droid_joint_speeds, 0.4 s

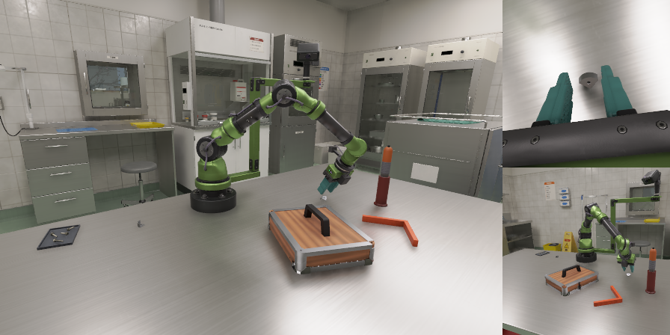R joints -32 48 21 84 -11 82 28, 223 374 46, -55 6 -84, 13 99 -1, 38. Camera 826 -476 386, -76 60 -25, 62 79 1

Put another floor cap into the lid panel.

[0.03, 0.06, 0.03, -0.05, -0.01, 0.08, -0.11, 0.60]
